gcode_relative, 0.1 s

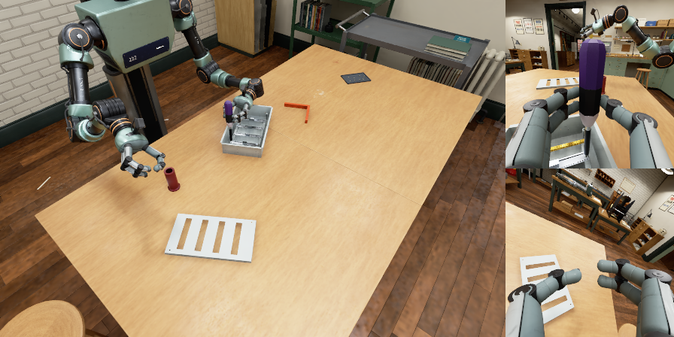R 701 -400 305, 92 -14 -36, 6 -87 49, 20, tips 0 -19 129, 12 18 131, -12 18 131. L 531 67 147, 22 -97 -4, -98 -22 0, 24, tips 0 21 145, 12 -20 146, -12 -20 146. Base. Camera 1257 -629 877, -45 52 -72, 76 65 -1

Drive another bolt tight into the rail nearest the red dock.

T2 G91 G1 X-0.1 Y-0.1 Z-0.8 A0.0 B0.0 C0.0 S9.3
